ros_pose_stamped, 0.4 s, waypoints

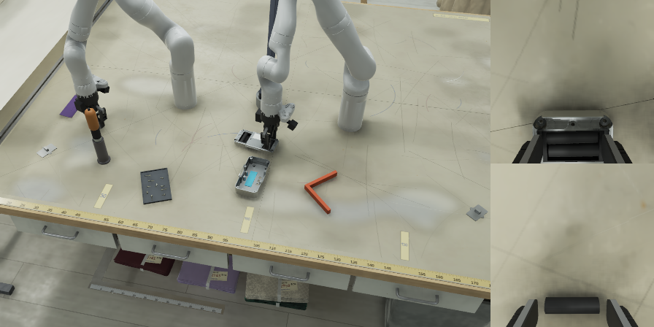R 266 -629 31, 0 0 -100, 38 92 0, 62. L 250 52 43, 0 0 -100, 98 -20 0, 54. Camera 1592 259 1328, -68 -15 -72, -21 98 -1
right_pose: {position: {x: 0.2659, y: -0.6288, z: 0.0305}, orientation: {x: -0.194, y: -0.981, z: 0.000, w: 0.001}}
right_gripper: {position: 0.0620}
left_pose: {position: {x: 0.2503, y: 0.0518, z: 0.0430}, orientation: {x: 0.776, y: 0.631, z: 0.001, w: 0.001}}
left_gripper: {position: 0.0540}

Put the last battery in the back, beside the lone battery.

right_pose: {position: {x: 0.2660, y: -0.6284, z: 0.0311}, orientation: {x: -0.194, y: -0.981, z: 0.000, w: 0.000}}
right_gripper: {position: 0.0440}
left_pose: {position: {x: 0.2500, y: 0.0517, z: 0.0438}, orientation: {x: 0.776, y: 0.631, z: 0.001, w: 0.001}}
